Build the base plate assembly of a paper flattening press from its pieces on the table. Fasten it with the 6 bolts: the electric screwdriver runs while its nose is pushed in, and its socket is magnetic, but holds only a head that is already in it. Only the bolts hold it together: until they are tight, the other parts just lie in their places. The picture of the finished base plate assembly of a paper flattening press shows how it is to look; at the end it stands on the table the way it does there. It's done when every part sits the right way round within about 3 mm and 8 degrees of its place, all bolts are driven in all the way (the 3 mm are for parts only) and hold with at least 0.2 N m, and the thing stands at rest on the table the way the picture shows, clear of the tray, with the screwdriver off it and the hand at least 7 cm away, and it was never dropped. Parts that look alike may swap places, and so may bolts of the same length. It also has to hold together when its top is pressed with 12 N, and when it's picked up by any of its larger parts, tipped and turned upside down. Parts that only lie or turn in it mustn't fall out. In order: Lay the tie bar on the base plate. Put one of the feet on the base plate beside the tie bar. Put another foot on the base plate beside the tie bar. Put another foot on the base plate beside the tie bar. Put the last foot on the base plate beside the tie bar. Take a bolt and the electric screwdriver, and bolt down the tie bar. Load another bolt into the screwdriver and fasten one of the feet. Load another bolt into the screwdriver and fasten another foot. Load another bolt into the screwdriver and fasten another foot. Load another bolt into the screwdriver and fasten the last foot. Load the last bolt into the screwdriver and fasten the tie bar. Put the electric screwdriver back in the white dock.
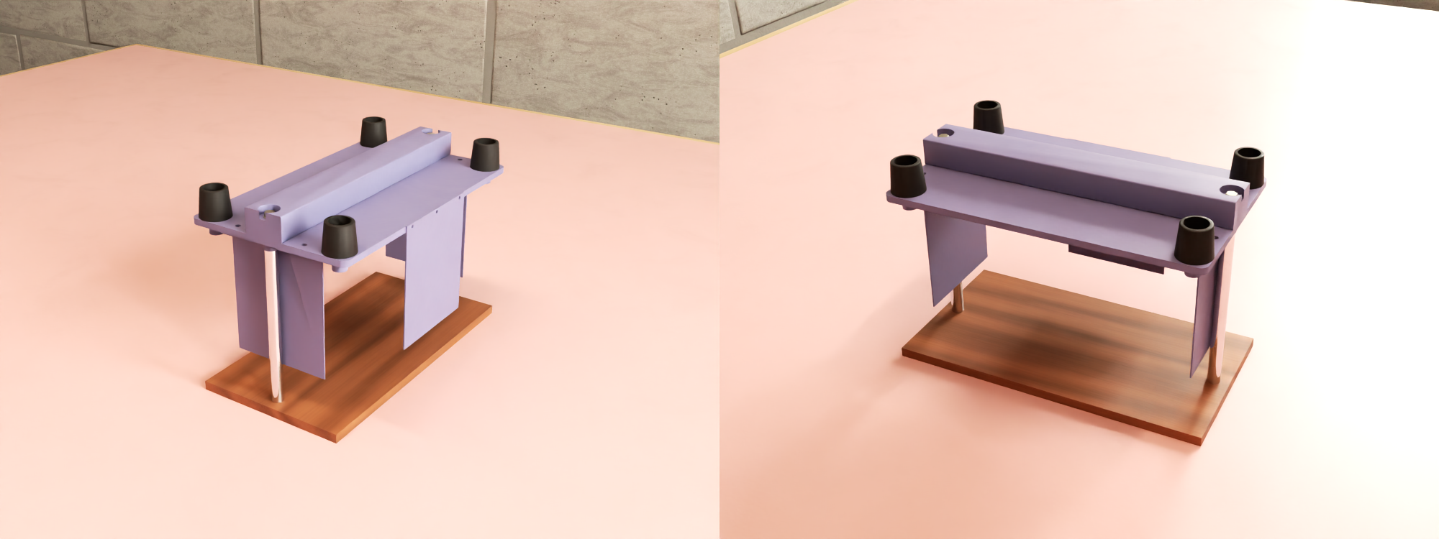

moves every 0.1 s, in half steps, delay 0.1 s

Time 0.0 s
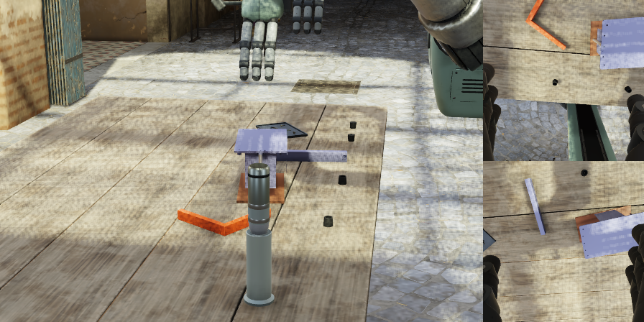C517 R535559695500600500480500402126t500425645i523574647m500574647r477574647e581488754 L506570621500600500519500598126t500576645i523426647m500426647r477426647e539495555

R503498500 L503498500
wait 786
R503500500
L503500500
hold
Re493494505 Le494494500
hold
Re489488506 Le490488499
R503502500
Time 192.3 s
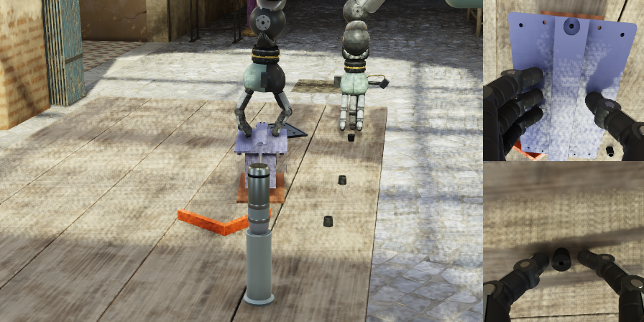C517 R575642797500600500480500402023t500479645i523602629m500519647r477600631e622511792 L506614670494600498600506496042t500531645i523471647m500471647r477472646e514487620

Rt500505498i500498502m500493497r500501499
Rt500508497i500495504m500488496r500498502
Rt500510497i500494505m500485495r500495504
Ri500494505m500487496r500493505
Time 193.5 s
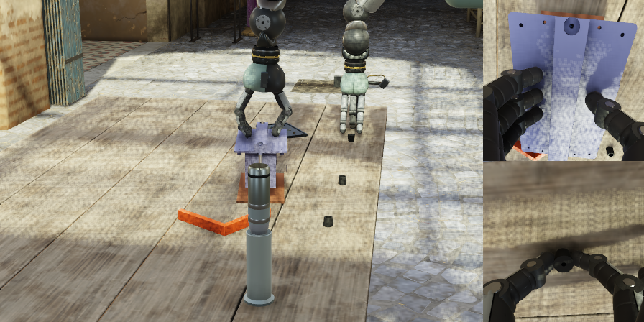C517 R575642797500600500480500402013t500484644i523583642m500514646r477584643e622511792 L506614670494600498600506496042t500531645i523471647m500471647r477472646e514487620

Rr500498501
Rr500497501 Lt500501501
Rr500498501
Rr500498501
Rr500498501
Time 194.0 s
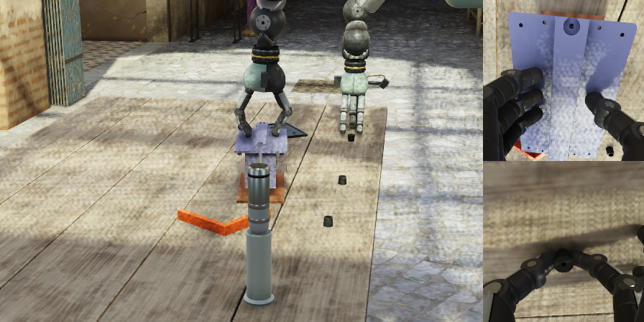C517 R575642797500600500480500402013t500484644i523577645m500514646r477578645e622511792 L506614670494600498600506496042t500531645i523471647m500471647r477472646e514487620

hold
Rr500499500
Rr500499500 Lt500502500
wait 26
Lt500501500
hold
hold
Lt500501501
hold
hold
L503496497
L503490497
L501478499501498501500t500500499
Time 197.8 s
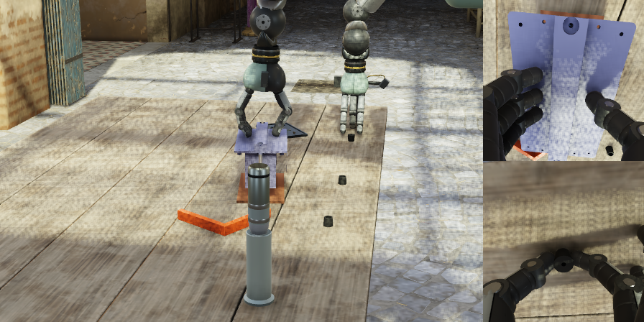C517 R575642797501600500480500402013t500484644i523577645m500514646r477578645e622511792 L506613670494600498600506496043t500532646i523471647m500471647r477472646e514486620

L503464500504492501500t500499499
L506460500511480500500
L510466498520466499500t500499500
L513474495527452498500
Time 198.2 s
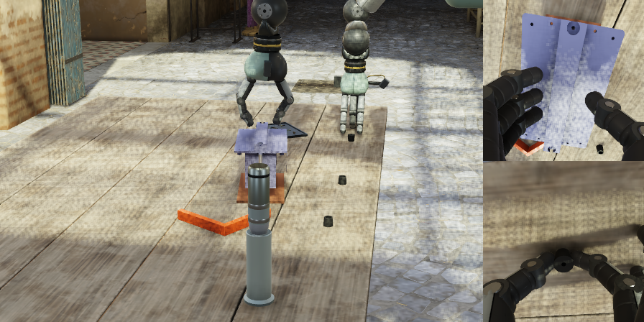C517 R575642797500600500480500402013t500484644i523577645m500514646r477578645e622511792 L507606670494600505599506511042t500531645i523471647m500471647r477472646e513482612

L515480498532442495500
L517484499536440490500
L516486501536442487500
Rm500486494 L513488501526454489500
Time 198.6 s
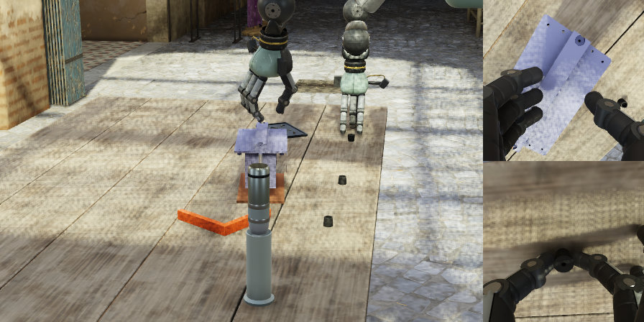C517 R575642797500600500480500402013t500484644i523577645m500514646r477578645e622511792 L510602671493596528585491552042t500531645i523471647m500471647r477472646e509486592

L511492500517470491500
L508496500510486495500
hold
Rm500487495 L501498499500500500500
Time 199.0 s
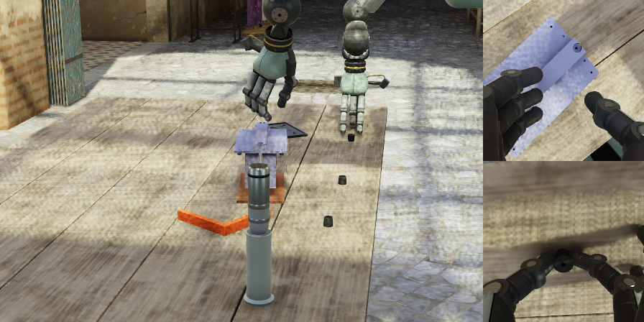C517 R575642797500600500480500402013t500483644i523577645m500514646r477578645e622511792 L512602672492594534576483563042t500531645i523471647m500471647r477472646e509489586

hold
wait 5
Lt500502501i500496501m500497501r500496501
Lt500513504i500483502m500487503r500481503
Lt500525504i500458500m500471503r500450497
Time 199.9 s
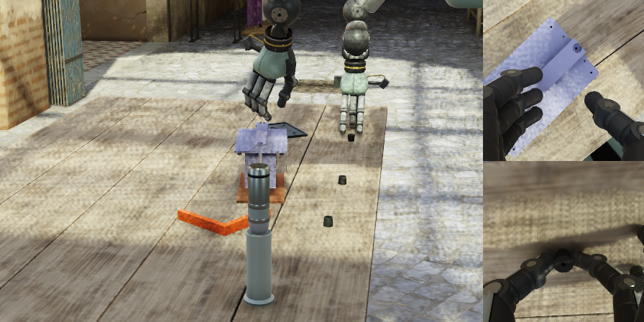C517 R575642797500600500480500402013t500483644i523577645m500514646r477578645e622511792 L512601672492594534576484563044t500532645i523469647m500470647r477469647e509489587

Lt500536501i500444491m500462500r500440488
Lt500533498i500451485m500468497r500452484
Lt500522496i500466482m500481496r500472484
Lt500513496r500486490
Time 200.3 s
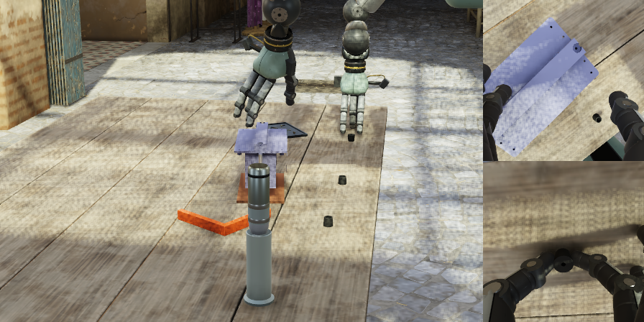C517 R575642797500600500480500402013t500483644i523577645m500514646r477578645e622511792 L512601672492594534576484563118t500567648i523411639m500431648r477408637e509489587

Li500490492r500492494
hold
Li500498498
hold
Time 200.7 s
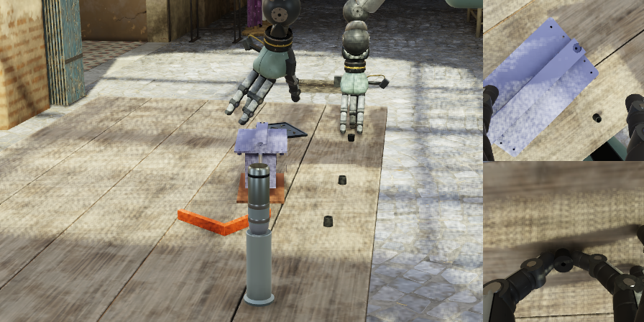C517 R575642797500600500480500402013t500483644i523577645m500514646r477578645e622511792 L512601672492594534576484563126t500575645i523398629m500426647r477398630e509489587

Lr500499499
hold
hold
hold
hold
Lr500498498
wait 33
R501496499
R501490499 L506496497504494498500
R503484497 L508490497510486495500t500499500m500501500r500499499
R500474489497500500500 L511482497517474488500t500495500m500505500
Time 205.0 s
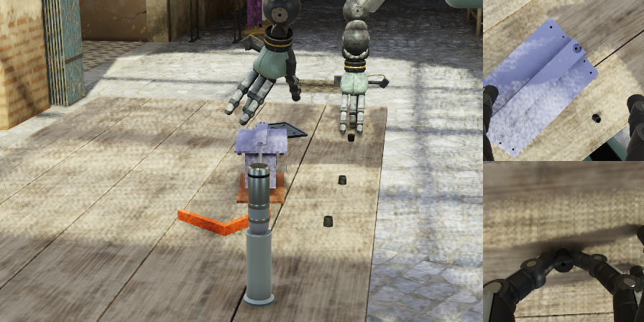C517 R575641797500600500480500402013t500483644i523577645m500514646r477578645e623510792 L512601672492593536574482565126t500576645i523397629m500426647r477399630e509489584

R494464478493498499500 L513474495523462484500t500492500m500508500
R483462462484498499500 L517470494530452476500t500490500m500510500r500498498
R475464444476496499500 L521468495536446470500t500490500m500510500e518534413
R469464430470494500500e483502501 L521470495540444466500t500491500m500511500
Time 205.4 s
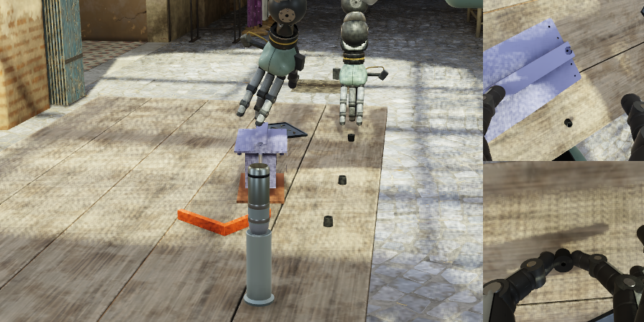C517 R573634791501600491481492402013t500483644i523577645m500514646r477578645e623507793 L515596672492586550547459578112t500566645i523397629m500436647r477400631e511495568

R462464424466494498500 L520476496541446462500t500493500m500511500e531550414
R466464416463494499500 L520484496538452459500t500494500m500511500
R464462412462494500500 L517482499537456458500t500494500m500511500
R466468411462494500500 L521492495538458453500t500493499m500511500
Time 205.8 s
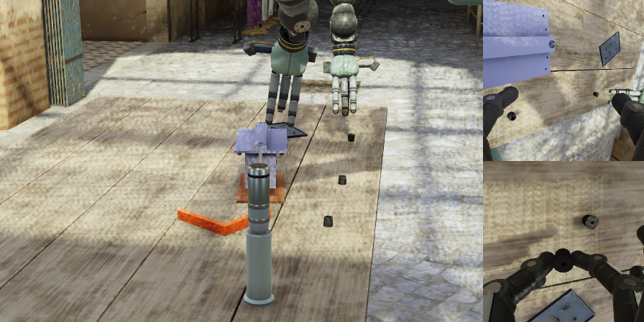C517 R565627773502594466485467407013t500483644i523577645m500514646r477578645e618509792 L519590672492571570500430571091t500558646i523397629m500450647r477400631e518506551

R463468414462494500500 L520492494538458450500t500492499m500511500
R466468414462496500500 L520496494539462446500t500492499m500512500
R468468411460496501500 L521500495540466445500t500491500m500512500
R466466411460494501500 L520506496540468442500t500491500m500512500
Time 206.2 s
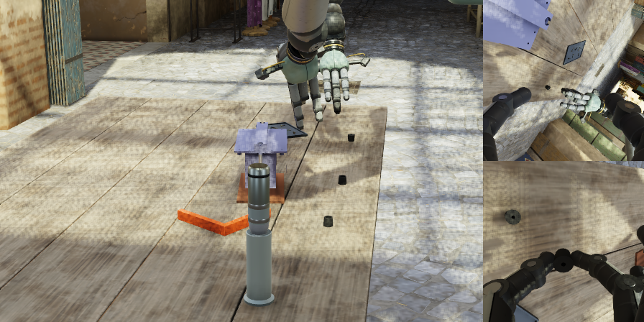C517 R557620754504581441489442419013t500483644i523577645m500514646r477578645e612513791 L523589672492552585452424543069t500550645i523397629m500463647r477400631e528518541

R464466409460494501500 L518510498539472441500t500491500m500506500e529556483
R463468411462496503500e461530492 L517514497537478442500t500491500m500505500
R463470414462498503500 L517518497536482441500t500490500m500504500
R463468414461496504500 L518522498537486439500t500489500
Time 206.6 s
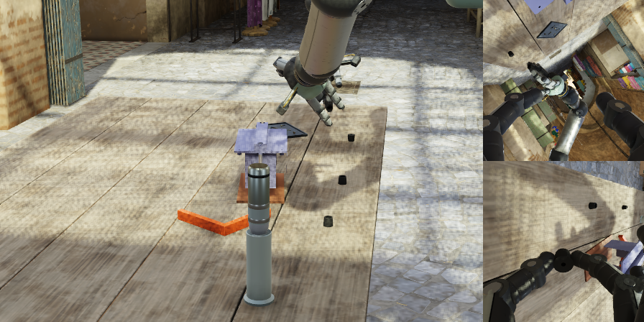C517 R548612734505561421493421439013t500483644i523577645m500514646r477578645e604519789 L527590672493530595416447511051t500540645i523397629m500472647r477400631e534530538

R467474412461496504500 L520528499539488438500t500488500
R466474414462498503500 L519528504535492442500t500493499i500501501m500512497r500498498
R467474415465498503500 L517526508528496452500t500483495i500505504m500528489r500501501
R468474413463500504500 L512516517519498468500t500474490i500506505m500538480r500504503
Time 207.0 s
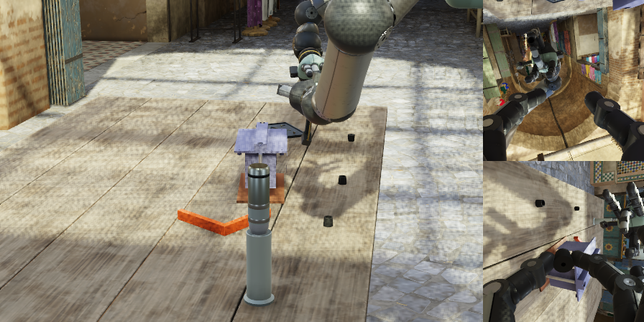C517 R541606715507536407495407464013t500483644i523577645m500514646r477578645e596528785 L530596673494507600401488495031t500529645i523398629m500480645r477400632e540544541

R468472411463500504500 L505508524511498483500t500500501i500499499m500489503r500496497
R469472416463500504500 L502502524504500493500m500476509r500496496
R469474422466500504500 L501500517t500511504
R478480441477500504500 L500498508500500500500
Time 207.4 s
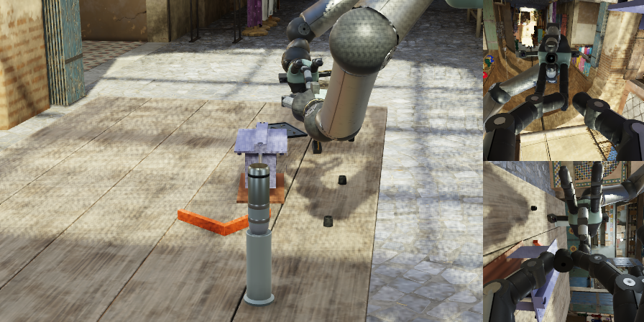C517 R533600697507509401498400491013t500483644i523577645m500514646r477578645e589539777 L531597678494501600400501494024t500523644i523399630m500482645r477399630e541548546

R487486464487500502500
R497492483
R503496494497502500500
hold
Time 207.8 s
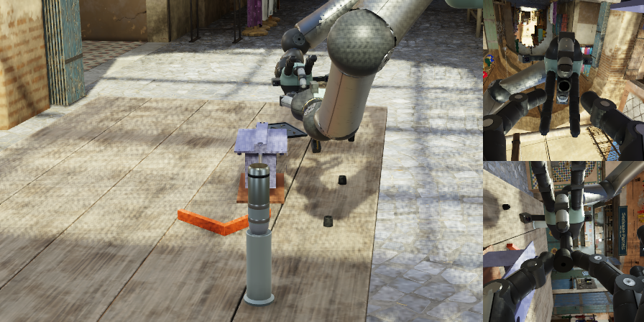C517 R530597690507501400499400499013t500483644i523577645m500514646r477578645e588542775 L531597678494501600400501494034t500527645i523398629m500475646r477398629e541549546

hold
hold
hold
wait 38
L503498503
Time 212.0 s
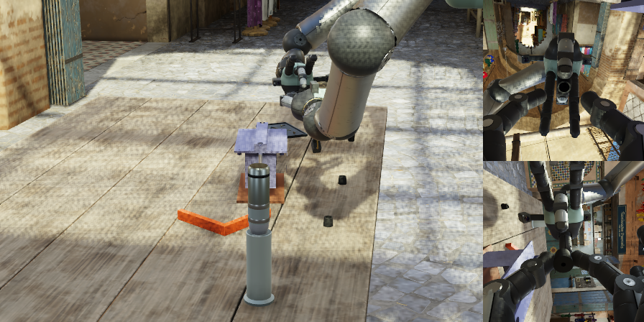C517 R530597690506500400499400500013t500483644i523577645m500514646r477578645e589542775 L531597678494501600400501494034t500527645i523398629m500475646r477398629e541549546

L500498511e491500513
L501496520
L500496527
L500498527
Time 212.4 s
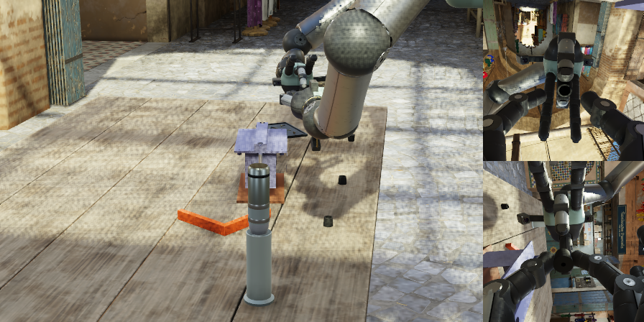C517 R530597690506500400499400500013t500483644i523577645m500514646r477578645e589542775 L531597682494501600400501494034t500527645i523398629m500475646r477398629e539550549

L501500520
R501498499 L502500510
L503498503
L503498500
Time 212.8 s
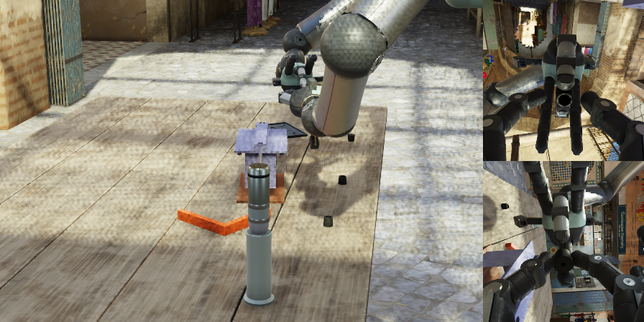C517 R530597690506500400499400500013t500483644i523577645m500514646r477578645e588542775 L531597686494501600400501494034t500527645i523398629m500475646r477398629e539551551

Rt500508497
Lt500497500m500503500
Lt500494500m500506500
Lt500490500m500509500
Lt500489500m500511500
L501498499t500498499m500503499
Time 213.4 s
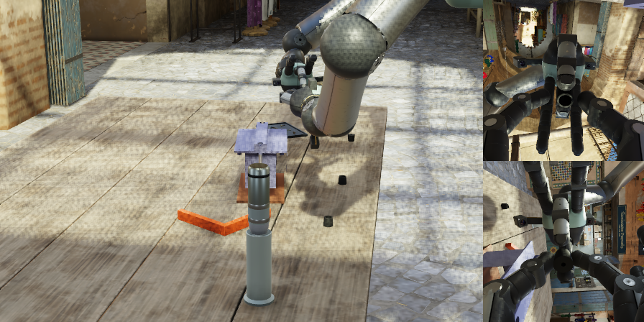C517 R530597690506500400499400500013t500483644i523577645m500514646r477578645e588542775 L531597686494501600400501494021t500520645i523398629m500482647r477398629e539551551

Lt500495498i500503503m500507497r500503503
Lt500493497i500505504m500511495r500506505
Lt500492497i500506505m500512495r500506505
Lt500492497i500506505m500511496r500506505
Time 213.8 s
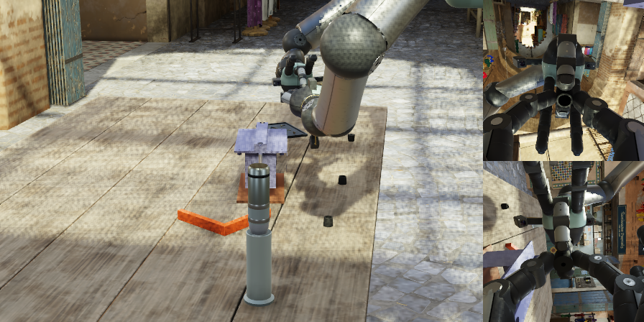C517 R530597690506500400499400500013t500483644i523577645m500514646r477578645e588542775 L531597686494501600400501494013t500517644i523401632m500487645r477401632e539551551

Lt500491497i500506505r500506505
Li500507505r500507505
Li500507504r500507504
Lt500492497i500507504m500511496r500507504
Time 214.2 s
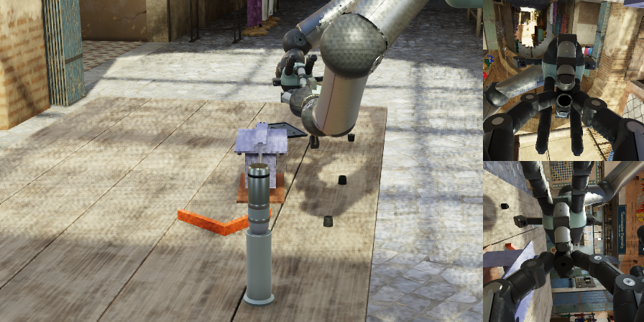C517 R530597690506500400499400500013t500483644i523577645m500514646r477578645e588542775 L531597686494501600400501494012t500517644i523409638m500487645r477409638e539551551

Li500507504r500507504
Li500507504r500507504
Li500507504r500507504
Li500506503
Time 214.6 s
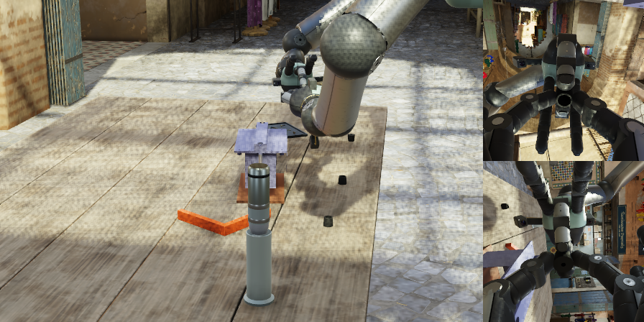C517 R530597690506500400499400500013t500483644i523577645m500514646r477578645e588542775 L531597686494501600400501494012t500517644i523417643m500487645r477417643e539551551

Lr500504501
Li500503501
Lr500502500
Rt500506498m500490496
Rt500502500m500496499
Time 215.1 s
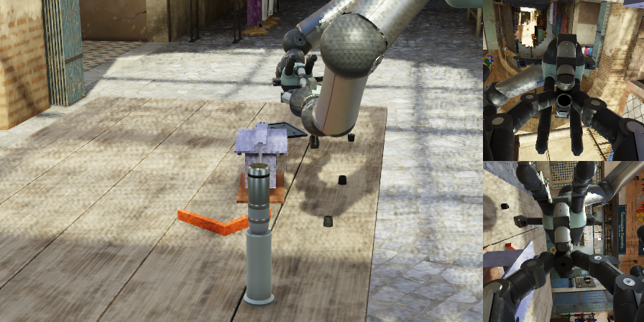C517 R530597690506500400499400500013t500483644i523577645m500514646r477578645e588542775 L531597686494501600400501494012t500517644i523423645m500487645r477423645e539551551

Rt500499500m500501500
hold
Rt500499500m500501500
hold
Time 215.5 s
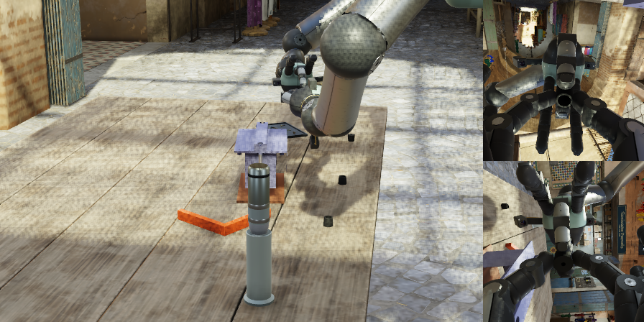C517 R530597690506500400499400500017t500481645i523577645m500516646r477578645e588542775 L531597686494501600400501494012t500517644i523423645m500487645r477423645e539551551

Rt500497500i500503499m500503500r500503499
Rt500492500i500510495m500507500r500510495
Rt500491499i500514492m500508500r500514492
Rt500494500i500514492r500516490
Ri500512492r500513491
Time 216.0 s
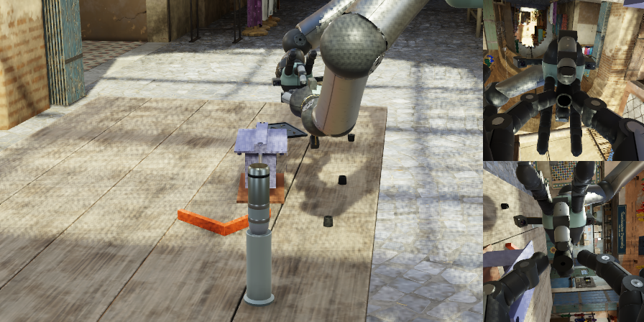C517 R530597690506500400500400500032t500474645i523590638m500523646r477591638e588542775 L531597686494501600400501494012t500517644i523423645m500487645r477423645e539551551

Ri500509494r500510492
Ri500508494r500507494
Ri500506495
Rr500503498
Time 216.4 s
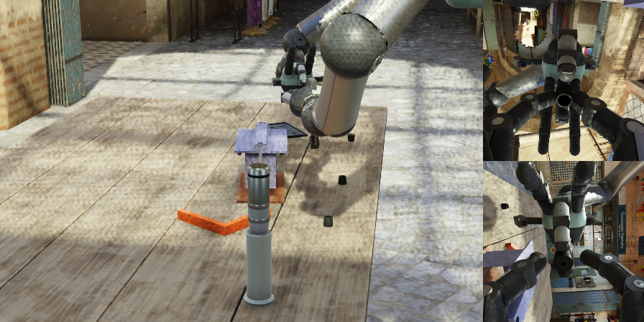C517 R530597690506500400499400500034t500473645i523601631m500524646r477601630e588542775 L531597686494501600400501494012t500517644i523423645m500487645r477423645e539551551

hold
hold
hold
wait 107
R502498504 L503496494499500499500
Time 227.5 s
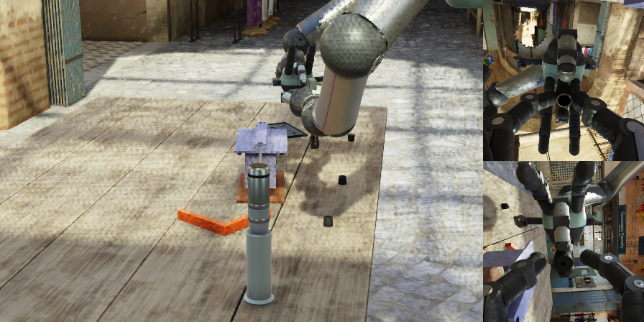C517 R530597690506500400499400500034t500473645i523602629m500524646r477603629e588542775 L531597686494501600400501494012t500517644i523423645m500487645r477423645e539551551

R501496514 L501494487497500497500
R498496526501500501500 L495480479493500490500
R496498534504500501500 L486464474486498479500
R486498536513498507500 L476442467475498466500
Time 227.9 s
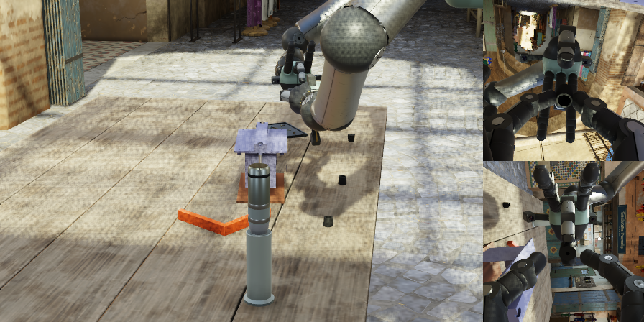C517 R529597695506501400500400499034t500473645i523602629m500524646r477603629e588539776 L529593682494508600401509493012t500517644i523423645m500487645r477423645e538545546

R474496528526498516500 L469428460464496453500
R462494517542496525500 L466426457461490448500e477394451
R462498506556492530500 L465436459460486446500m500512495
R471504493562488533500e472436512 L463448460457482446500
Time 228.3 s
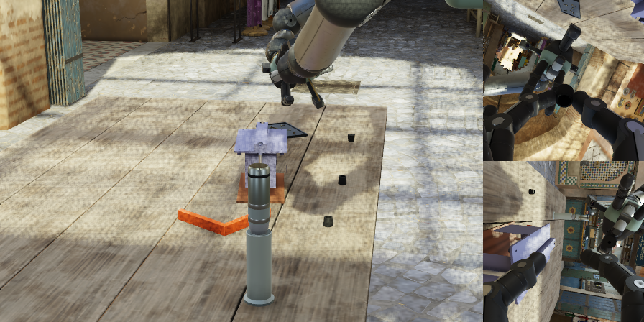C517 R522598700507531405517406470034t500473645i523602629m500525646r477603629e584529780 L522580673495537593411541479012t500517644i523423645m500487645r477423645e534524535

R488514483563486532500 L462460462454478447500
R503524473562482530500 L462474465456474448500
R519534465563480529500 L463486469456470451500
R534542461560478526500 L463500469454466455500
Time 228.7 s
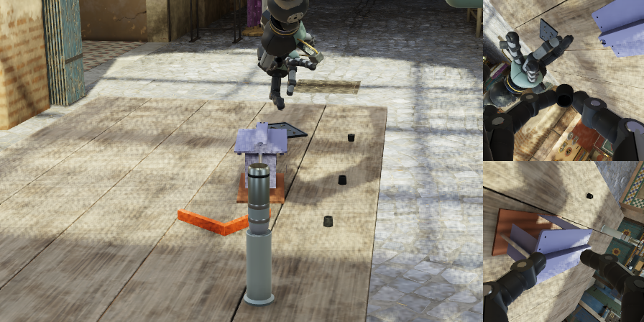C517 R522604695506572430542435437034t500473645i523602629m500525646r477603629e578520780 L513575665498566575438559448012t500517644i523423645m500487645r477423645e528509537

R544546456559476522500 L461510466452460458500
R558550453554476518500 L461524466452456461500e450456571
R568550451552478515500 L461536469453456465500
R579552448549478512500e416522420 L464548472452454469500
